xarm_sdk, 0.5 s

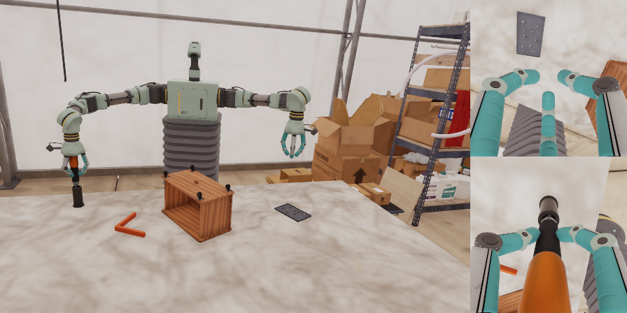R 552 -447 158, 0 0 -100, -95 31 0, 22, tips 0 -20 144, 17 9 144, -15 9 144. L 558 485 308, 0 0 -100, 98 -19 0, 27, tips 0 21 146, 18 -11 146, -18 -11 146. Base. Camera 1850 219 705, -95 2 -31, 0 100 6
right.set_servo_cartesian([552.1, -447.2, 157.5, 179.9, 0.3, -108.0])
right.set_gripper_position(134)
right.move_thumb(0.0, -20.5, 144.1)
right.move_index(16.9, 9.3, 143.9)
right.move_middle(-15.3, 8.9, 143.7)
left.set_servo_cartesian([557.6, 485.0, 308.1, 179.9, -0.1, 78.8])
left.set_gripper_position(159)
left.move_thumb(0.0, 21.4, 146.4)
left.move_index(18.4, -10.8, 146.5)
left.move_middle(-18.1, -10.8, 146.2)
base.move(0.0, 0.0, 0.0)

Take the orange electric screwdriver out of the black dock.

right.set_servo_cartesian([552.0, -446.9, 257.3, 180.0, 0.3, -108.0])
right.set_gripper_position(44)
right.move_thumb(0.0, 4.6, 129.1)
right.move_index(-15.6, -10.1, 117.7)
right.move_middle(17.0, -8.5, 117.6)
left.set_servo_cartesian([556.9, 485.4, 308.3, 179.9, -0.1, 78.8])
left.move_thumb(0.0, 21.6, 146.5)
left.move_index(18.2, -10.8, 146.5)
left.move_middle(-17.8, -10.8, 146.2)
